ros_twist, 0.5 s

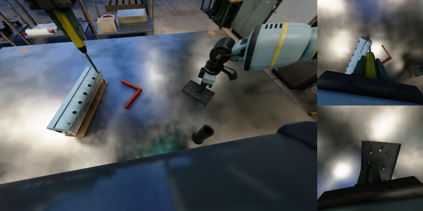R 531 -300 775, 0 0 -100, -84 54 0, 10. L 658 213 1022, 0 -1 -100, 0 -100 1, 30. Base. Camera 208 -11 1207, 51 -9 -85, -17 -99 0

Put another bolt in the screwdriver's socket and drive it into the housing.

right_twist: {linear: {x: -0.001, y: -0.001, z: -0.002}, angular: {x: 0.00, y: 0.00, z: 0.00}}
right_gripper: {position: 0.010}
left_twist: {linear: {x: -0.001, y: 0.002, z: -0.006}, angular: {x: 0.00, y: 0.00, z: 0.00}}
left_gripper: {position: 0.000}
cmd_vel: {linear: {x: 0.000, y: 0.000}, angular: {z: 0.000}}
